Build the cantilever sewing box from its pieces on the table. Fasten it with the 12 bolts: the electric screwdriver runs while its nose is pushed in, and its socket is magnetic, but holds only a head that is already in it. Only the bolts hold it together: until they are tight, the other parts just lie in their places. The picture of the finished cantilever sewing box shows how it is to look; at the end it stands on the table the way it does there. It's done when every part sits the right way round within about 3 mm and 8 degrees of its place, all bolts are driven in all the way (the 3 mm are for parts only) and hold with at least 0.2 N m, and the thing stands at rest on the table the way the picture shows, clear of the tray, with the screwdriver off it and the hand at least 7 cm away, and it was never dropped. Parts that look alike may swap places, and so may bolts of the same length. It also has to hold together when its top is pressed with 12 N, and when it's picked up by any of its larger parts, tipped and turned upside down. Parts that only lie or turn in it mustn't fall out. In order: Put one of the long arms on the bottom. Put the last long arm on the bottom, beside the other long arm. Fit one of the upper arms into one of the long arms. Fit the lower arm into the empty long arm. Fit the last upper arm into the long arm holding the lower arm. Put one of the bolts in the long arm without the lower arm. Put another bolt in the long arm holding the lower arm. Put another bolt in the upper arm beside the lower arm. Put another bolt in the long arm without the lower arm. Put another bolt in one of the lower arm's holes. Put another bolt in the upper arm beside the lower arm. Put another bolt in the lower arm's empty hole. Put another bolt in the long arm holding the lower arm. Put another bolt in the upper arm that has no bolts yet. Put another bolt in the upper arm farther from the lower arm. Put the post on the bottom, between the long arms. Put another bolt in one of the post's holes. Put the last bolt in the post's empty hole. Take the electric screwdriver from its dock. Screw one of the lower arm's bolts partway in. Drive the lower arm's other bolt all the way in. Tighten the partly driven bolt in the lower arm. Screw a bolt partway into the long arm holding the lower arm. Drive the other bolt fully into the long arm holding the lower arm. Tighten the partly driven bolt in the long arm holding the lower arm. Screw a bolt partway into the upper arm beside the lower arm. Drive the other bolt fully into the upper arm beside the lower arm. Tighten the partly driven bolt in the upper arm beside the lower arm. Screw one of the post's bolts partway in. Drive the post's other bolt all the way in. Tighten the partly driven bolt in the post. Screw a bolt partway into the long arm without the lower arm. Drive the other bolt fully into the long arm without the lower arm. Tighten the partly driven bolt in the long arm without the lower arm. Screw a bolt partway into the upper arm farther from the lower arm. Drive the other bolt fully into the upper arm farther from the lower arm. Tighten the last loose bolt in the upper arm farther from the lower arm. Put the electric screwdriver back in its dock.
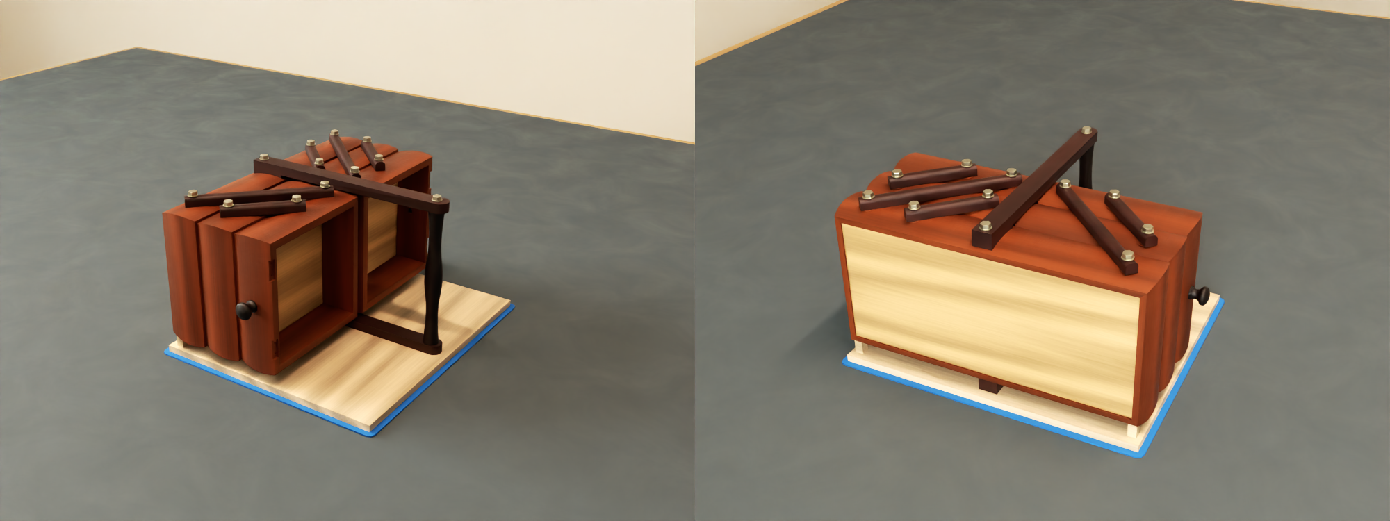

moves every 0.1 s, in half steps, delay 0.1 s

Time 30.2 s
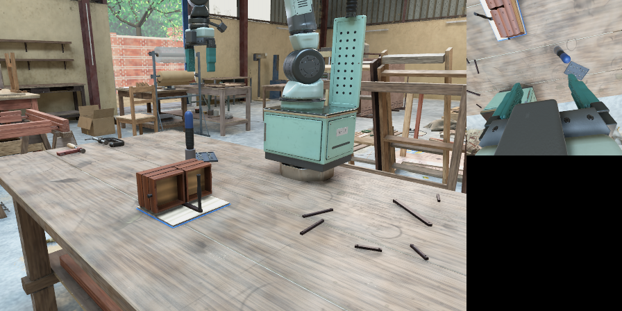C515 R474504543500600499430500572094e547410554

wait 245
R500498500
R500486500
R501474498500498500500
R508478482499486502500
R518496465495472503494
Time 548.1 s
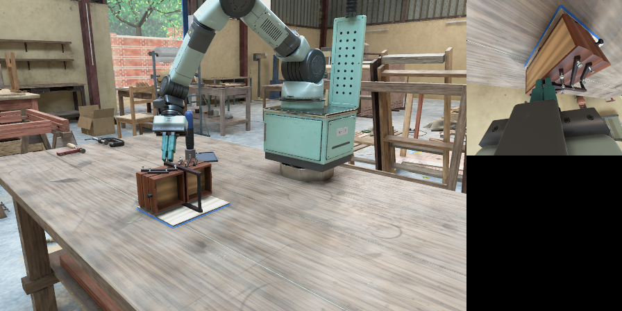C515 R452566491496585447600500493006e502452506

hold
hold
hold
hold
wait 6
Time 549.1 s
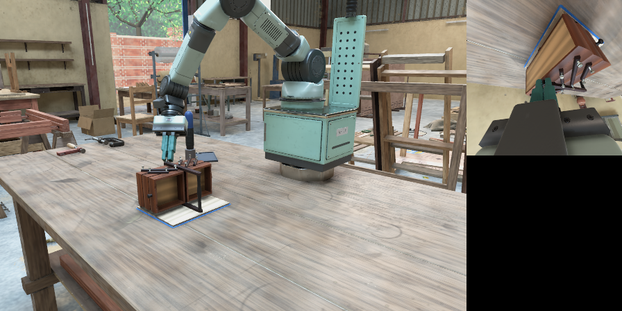C515 R452566491496585447600500493006e502452506

hold
hold
hold
hold
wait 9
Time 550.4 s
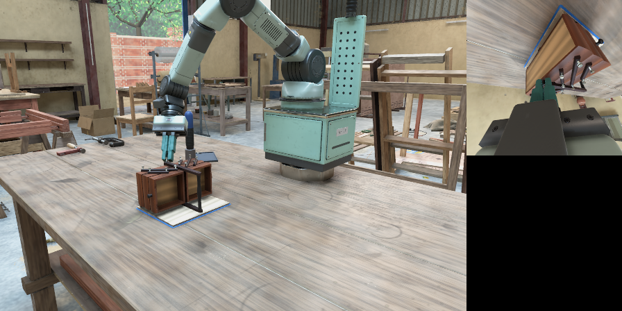C515 R452566491496585447600500493006e502452506

hold
hold
hold
hold
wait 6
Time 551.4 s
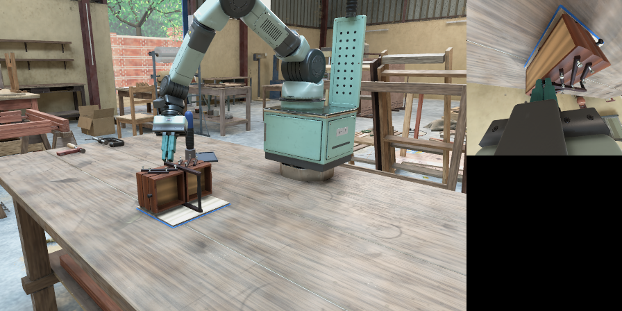C515 R452566491496585447600500493006e502452506

hold
hold
hold
hold
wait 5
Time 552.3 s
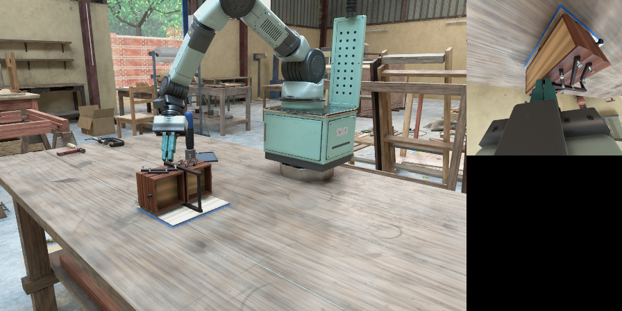C515 R452566491496585447600500493006e502452506

R500500500500500500506
hold
hold
hold
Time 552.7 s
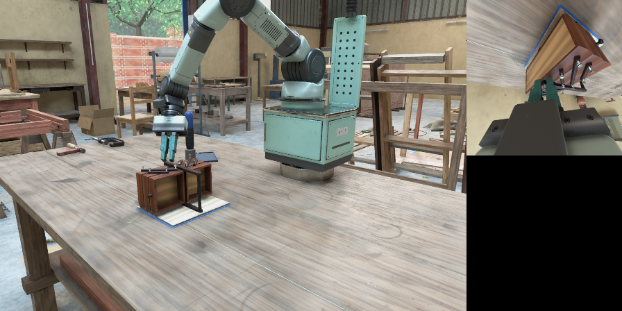C515 R452566491496585447600500493012e502452506

R500492500
R500478500
R500458502500502500500
R500436508500504500500
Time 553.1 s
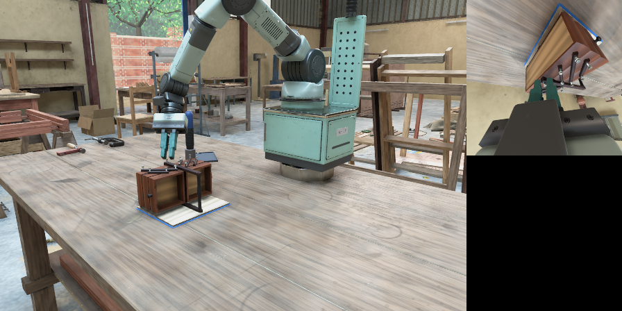C515 R452563491496585447600500492012e503450507

R498416517502510500500
R498402525502514500500e551436523
R497394532502516500500
R500396533503518497500
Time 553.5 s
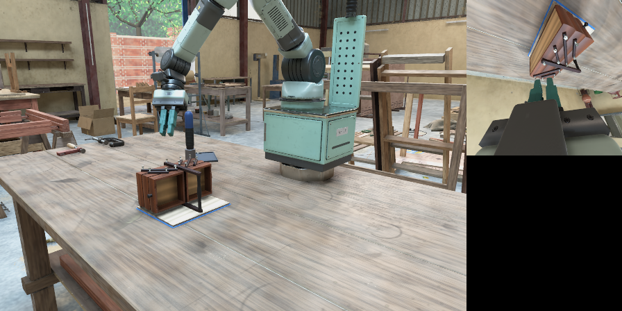C515 R452544495492585448599500485012e511438511

R500396533504518499500
R502396533504518499500
R501398539504520499500
R499400548505524497500e560458535
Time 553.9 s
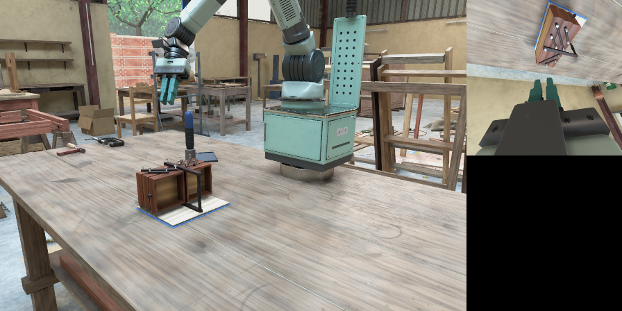C515 R452522502486586452596500472012e524425519

R497414564509532494500
R499436582513540493500
R500458601516548490500
R502484613520552487500
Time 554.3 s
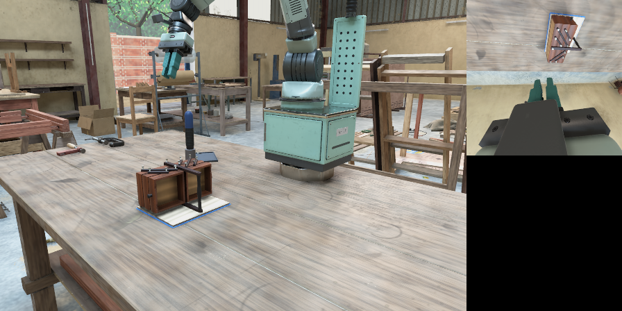C515 R452506517479590462586499448012e536417526

R503508616521552483500
R504528612520548479500
R506542610519546477500e446538453
R509552607519542475500
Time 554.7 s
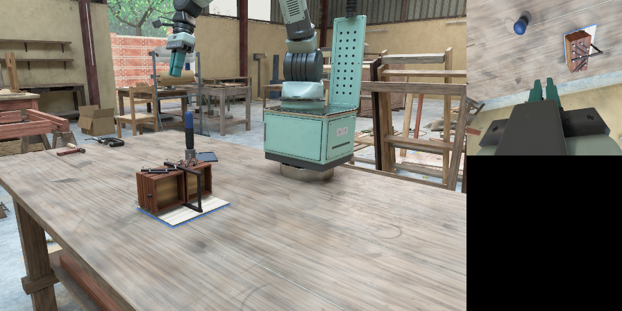C515 R453508541481597483561498421012e535418525

R510558600516538473500
R509562597516536472500
R511568596513534470500
R510570592511530471500
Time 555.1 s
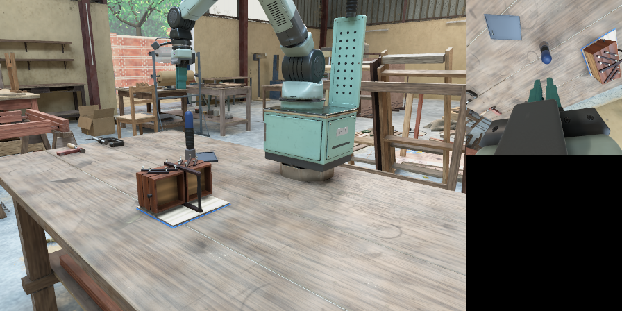C515 R454520562498600498536498407012e518429518

R511570590511528469500
R512572585509526467500
R511572582507524468500
R511574582507522468500
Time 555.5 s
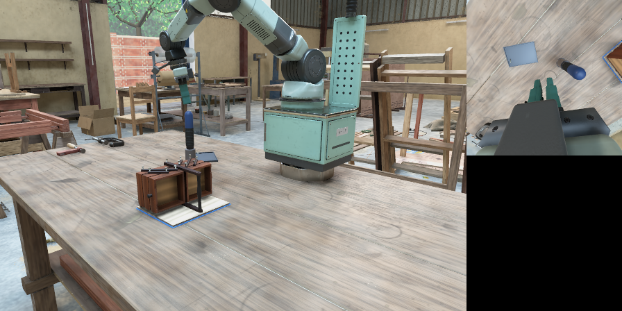C515 R457536581521598502517498401012e497445522

R511576582504520466500
R511578578502518465500
R511576571502514467500
R513578569502512467500
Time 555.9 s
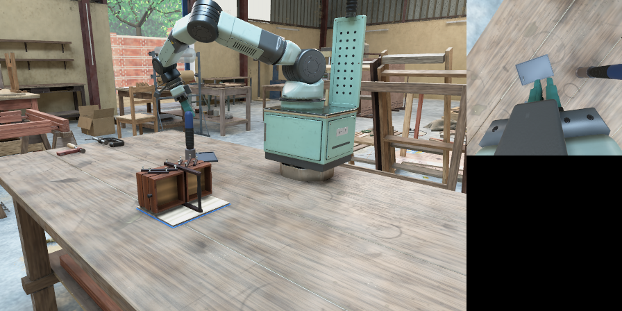C515 R459552598546589500502498400012e479465535

R512578567500512467500
R509576564499510469500
R507570556500508473500
R505566548498506476500
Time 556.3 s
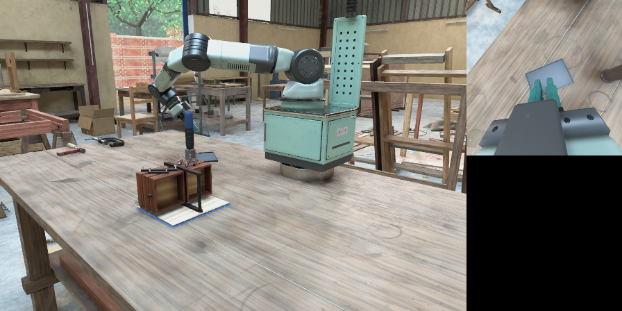C515 R462568612565576495494499400012e471488554

R506562542499504480500
R506560534498502484500
R503554522500502490500
R503550512501502494500
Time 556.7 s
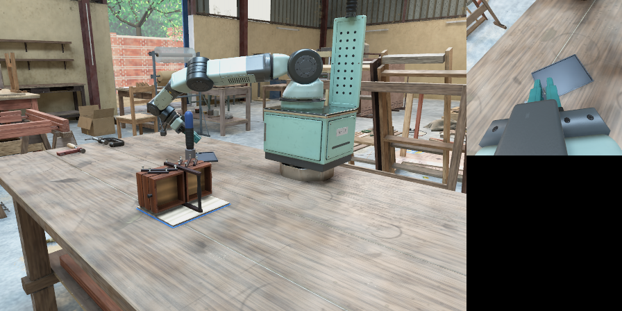C515 R463580619575565493491499400012e471507570

R501542506
R500534502
R498526500
R498518500
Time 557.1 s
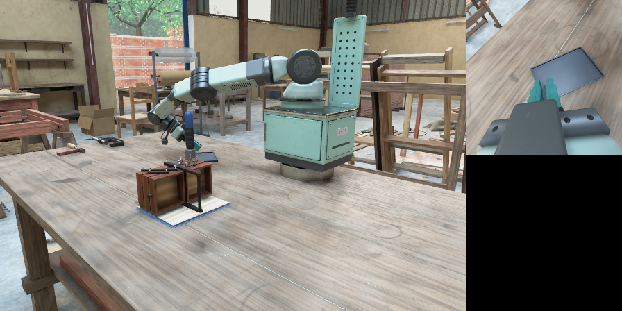C515 R463589621576564492490500400012e473515576

R500512498
R499504496
R499500494
R499500494
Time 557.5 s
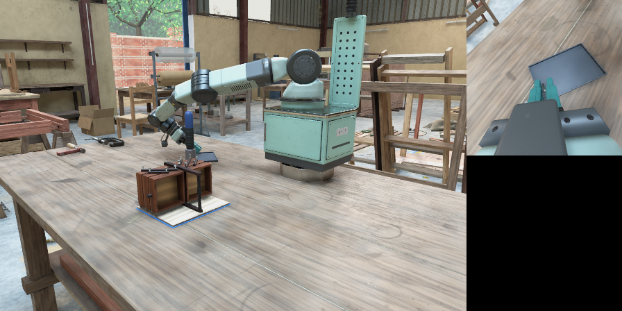C515 R463591620576564492490500400012e474518576

R499500494
R499500494
R499500494
R499500494
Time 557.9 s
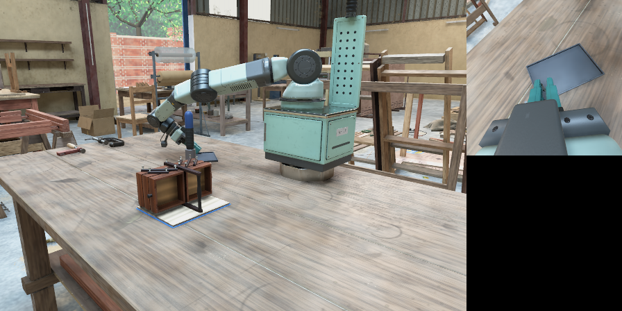C515 R463591619576564492490500400012e474517575

R501498496
R501498496
R499494496500498502500
R498486500499498504500
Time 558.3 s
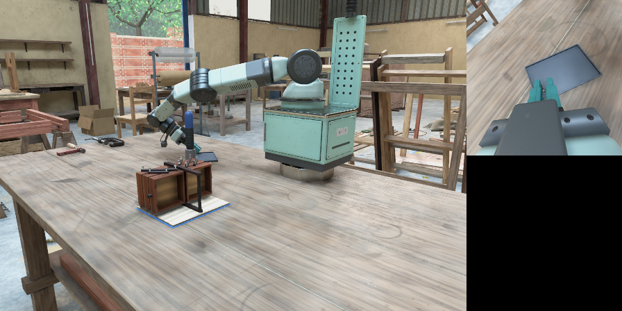C515 R463591618576564492490500400012e473517574

R501482504499494513500
R503488505499488523500
R502492501499484529500
R500494502501484529500
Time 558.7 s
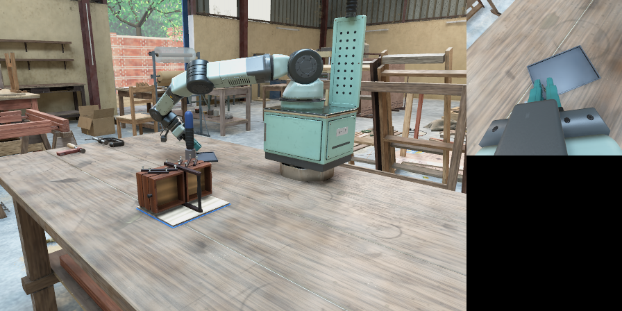C515 R463588619568573496497498400012e471509567

R500494502500484527500
R500494502499486523500
R502494501500488518500
R500496502501492514500
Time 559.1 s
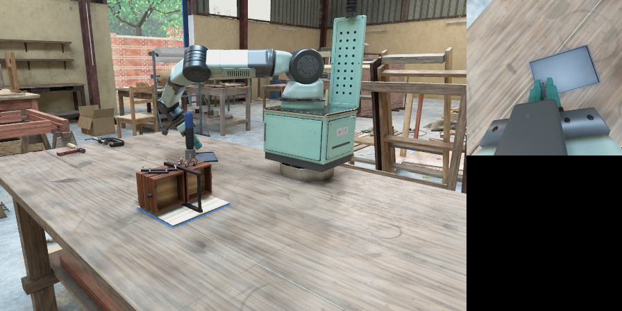C515 R463587619554584503507498400012e470497558

R500498502501494512500
R500498502500496508500
R500498500499496504500
hold
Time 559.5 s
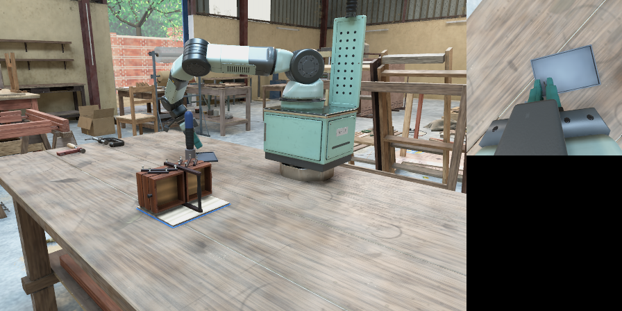C515 R463586619547588505512499401012e470492555

hold
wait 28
R500500500501498498500
R500502500502496491500
R500504500504492483500
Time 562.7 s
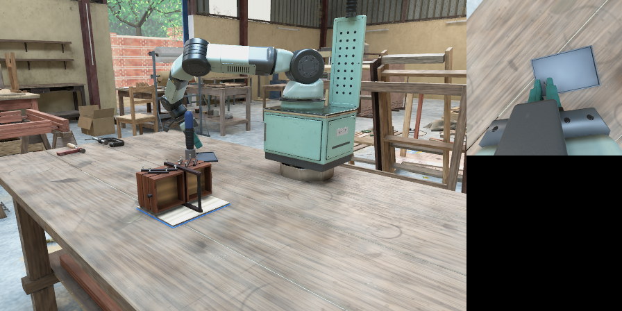C515 R463586619548588506513500401012e470492555

R500506502506488474500
R500508500507486469500
R500508500507486469500
R499508502506488474500e503562497
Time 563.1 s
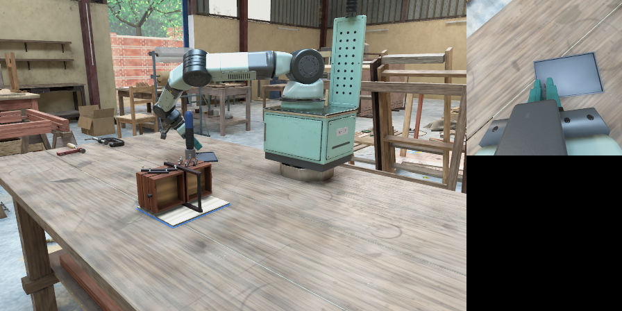C515 R463588619563577514522500402012e470501554

R499506502505490478500e505562495
R500510500504492483500
R500514500503494487500
R500516500
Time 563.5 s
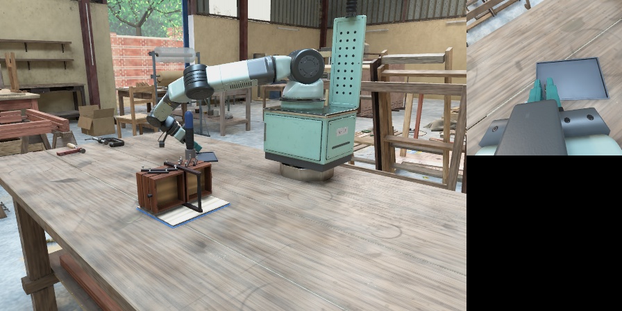C515 R463589620572566521529500404012e471513553

R500514500
R500510500500500500500
R500506500
R500504500
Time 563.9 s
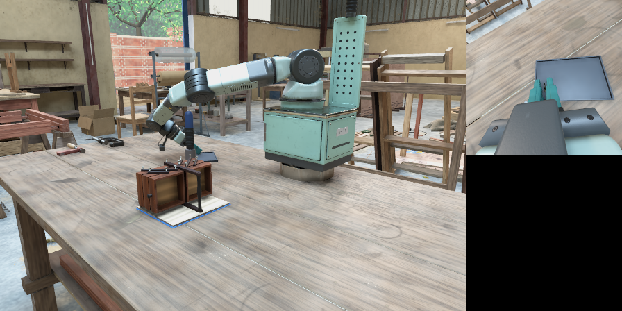C515 R463592620573564522529500404012e471516555

R500502500500500500496
hold
hold
R500502498498500500497
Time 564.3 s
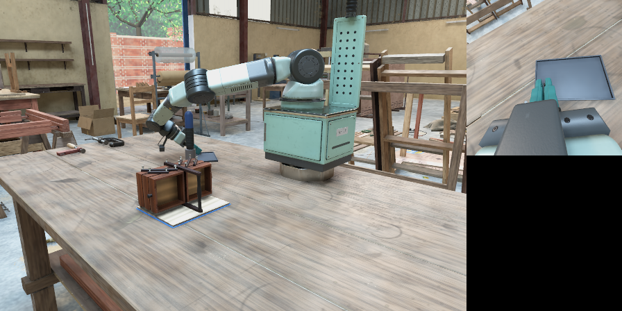C515 R463592620573564522529500404007e471516555

hold
hold
R500502500
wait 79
R500494500
R500480498
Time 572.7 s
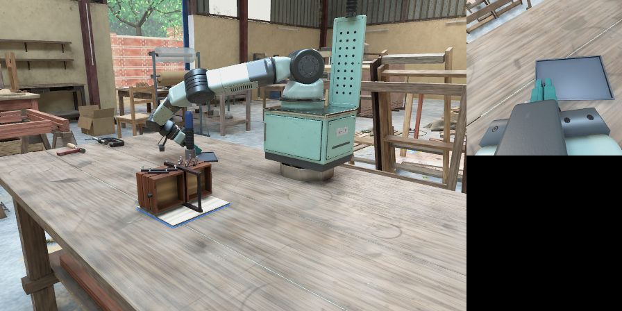C515 R463592620573564522529499404006e471516555

R496458493499500504500
R492438483499502513500
R484426469496502526500
R476418452493502541500
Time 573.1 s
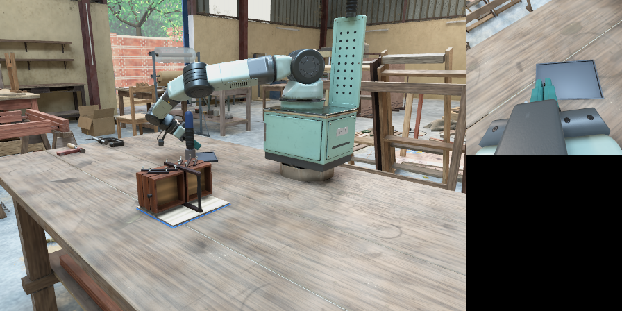C515 R462584618571567521529500404006e470509551

R473418439491504549500
R470418433490506552500e531368431
R469422431490508554500
R470422427488512554500
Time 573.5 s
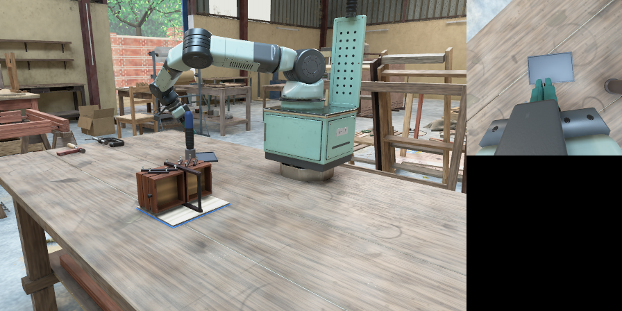C515 R457567606545588515525504403006e474483536

R472428425488518552500
R473432424488520552500
R473434422488524552500
R475436422485528549500
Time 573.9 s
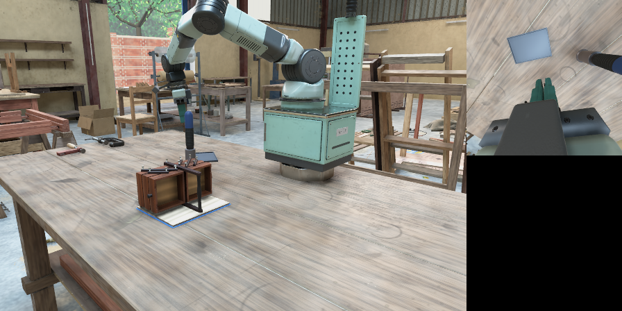C515 R451552591508600505513504401006e486457527

R477440421484530545500e578420473
R479440423484532543500
R482444424481536542500
R483448422481538540500e586442479
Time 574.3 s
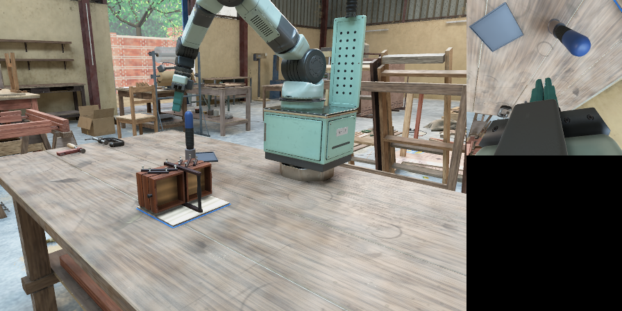C515 R446539574474597496491494401006e503439521

R486454423480542538500
R488458423481542533500
R492460424480544529500
R496464423478546528500e578482465
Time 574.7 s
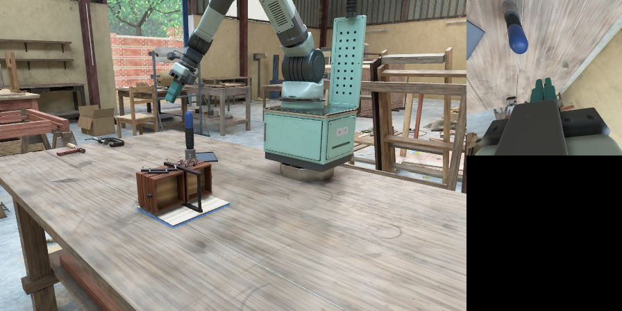C515 R443528558448585495467474409006e521428517

R498468424477548524500
R498474422478550520500
R502478421478552518500
R505484425479550513500
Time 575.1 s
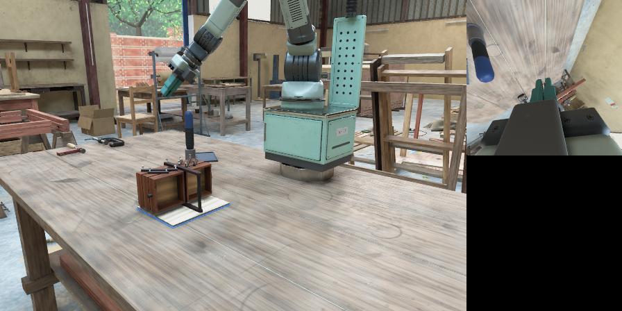C515 R442522542433574504444453431006e536425510

R508488422478552510500
R508494424479552507500
R513500419478554503500
R518506422479554497500
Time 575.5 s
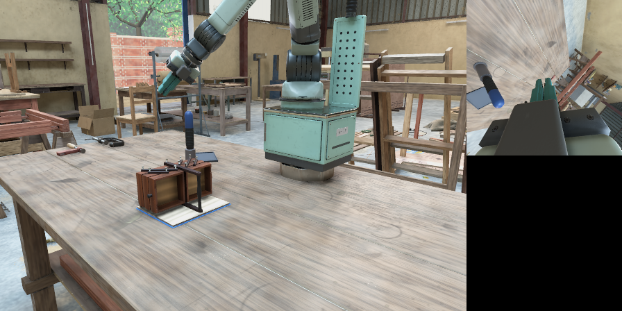C515 R444519526432571518428440465006e546425506

R522510419480554493500
R525516418481554488500
R529524417484552483500
R533530416484552477500
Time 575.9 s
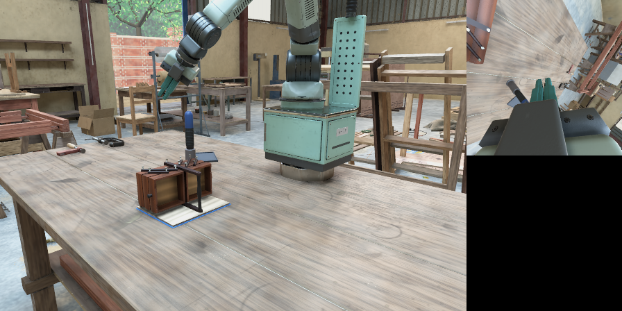C515 R448521509445577532419441504006e543426505

R537534415487550472500
R541540414489548470500
R544550411492544465500
R544556417495538462500
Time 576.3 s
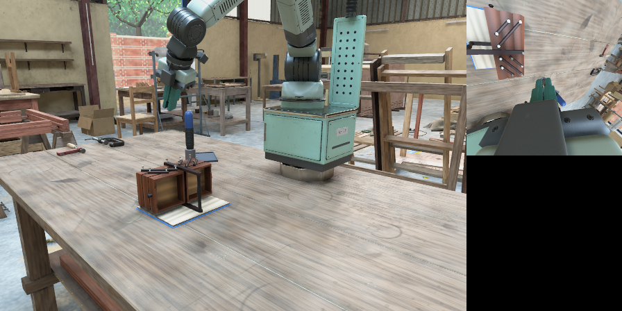C515 R456528490474589539418459540006e534434498

R543558424498532459500
R542560428501528461500
R538558435502522465500e449588467
R536556444502516467500
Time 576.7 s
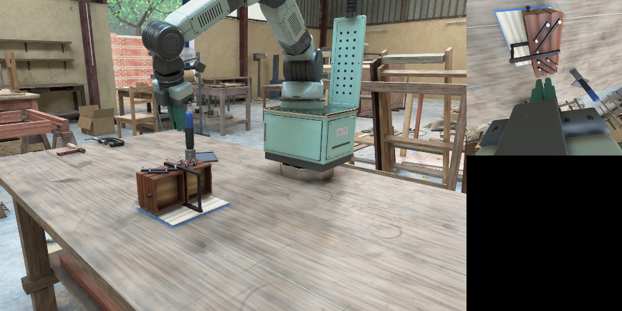C515 R466540473510592539423482561006e522450490

R528552454501512471500
R524548461502510475500
R516546473502508483500
R509546486
